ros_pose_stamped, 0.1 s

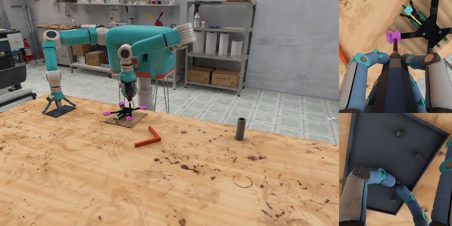R 470 -341 2, 3 -2 -100, -48 -88 1, 7, tips 0 -10 111, 92 0 112, 0 10 111, -94 0 111. L 467 166 182, 1 1 -100, -13 -99 -1, 27, tips 0 20 122, 21 0 122, 0 -20 122, -20 0 122. Base. Camera 1450 790 635, -83 -34 -44, -38 93 0
right_pose: {position: {x: 0.4696, y: -0.3413, z: 0.0020}, orientation: {x: 0.969, y: -0.248, z: 0.016, w: 0.007}}
right_gripper: {position: 0.0068}
right_thumb: {thumb_x: 0.0000, thumb_y: -0.0099, thumb_z: 0.1108}
right_index: {index_x: 0.0920, index_y: 0.0000, index_z: 0.1122}
right_middle: {middle_x: 0.0000, middle_y: 0.0102, middle_z: 0.1109}
right_ring: {ring_x: -0.0937, ring_y: 0.0000, ring_z: 0.1107}
left_pose: {position: {x: 0.4666, y: 0.1660, z: 0.1819}, orientation: {x: -0.998, y: 0.066, z: -0.004, w: 0.003}}
left_gripper: {position: 0.0273}
left_thumb: {thumb_x: 0.0000, thumb_y: 0.0203, thumb_z: 0.1218}
left_index: {index_x: 0.0207, index_y: 0.0000, index_z: 0.1218}
left_middle: {middle_x: 0.0000, middle_y: -0.0204, middle_z: 0.1222}
left_ring: {ring_x: -0.0199, ring_y: 0.0000, ring_z: 0.1221}
base: {forward: 0.0000, left: 0.0000, turn_left: 0.000}

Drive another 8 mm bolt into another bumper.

right_pose: {position: {x: 0.4694, y: -0.3416, z: 0.0001}, orientation: {x: 0.969, y: -0.248, z: 0.016, w: 0.006}}
right_gripper: {position: 0.0000}
right_thumb: {thumb_x: 0.0000, thumb_y: -0.0059, thumb_z: 0.1108}
right_index: {index_x: 0.0959, index_y: 0.0000, index_z: 0.1083}
right_middle: {middle_x: 0.0000, middle_y: 0.0052, middle_z: 0.1109}
right_ring: {ring_x: -0.0969, ring_y: 0.0000, ring_z: 0.1086}
left_pose: {position: {x: 0.4665, y: 0.1657, z: 0.1790}, orientation: {x: -0.998, y: 0.066, z: -0.004, w: 0.003}}
left_gripper: {position: 0.0123}
left_thumb: {thumb_x: -0.0010, thumb_y: -0.0056, thumb_z: 0.1058}
left_index: {index_x: -0.0142, index_y: 0.0020, index_z: 0.0958}
left_middle: {middle_x: -0.0020, middle_y: 0.0156, middle_z: 0.0962}
left_ring: {ring_x: 0.0152, ring_y: 0.0020, ring_z: 0.0961}
